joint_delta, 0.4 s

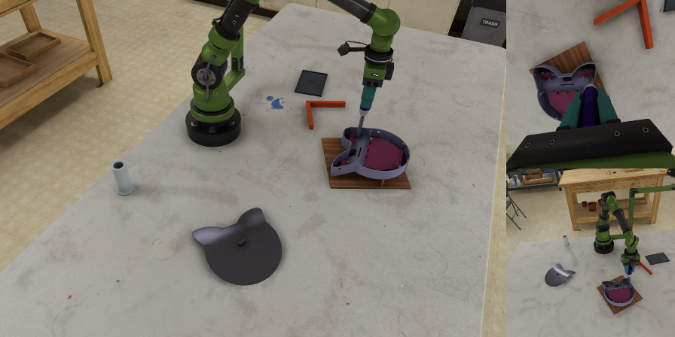R joints -17 23 1 93 -22 76 -16, 418 133 164, 0 0 -100, -21 98 0, 28. Camera 542 -841 811, -31 64 -70, 90 44 1

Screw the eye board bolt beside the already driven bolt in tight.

R500496501510505489503472
